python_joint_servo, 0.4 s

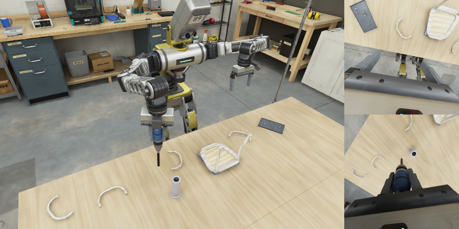R joints 101 38 -75 44 80 -111 -145, 561 -386 342, 0 -1 -100, 50 87 0, 35. L joints 110 58 -88 124 105 -97 66, 356 208 302, 8 -1 -100, -2 -100 1, 110. Torso joints 401. Base. Camera 1118 -638 907, -70 39 -60, 47 88 2
right.servo_j([1.768, 0.667, -1.313, 0.775, 1.400, -1.946, -2.527])
right.gripper.move(0.035)
left.servo_j([1.914, 1.015, -1.530, 2.165, 1.834, -1.700, 1.152])
left.gripper.move(0.110)
torso.move(0.401)
base.move(0.000, 0.000, 0.000)

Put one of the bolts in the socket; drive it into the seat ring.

right.servo_j([1.771, 0.629, -1.313, 0.737, 1.394, -1.941, -2.540])
right.gripper.move(0.025)
left.servo_j([1.916, 1.042, -1.528, 2.181, 1.837, -1.707, 1.162])
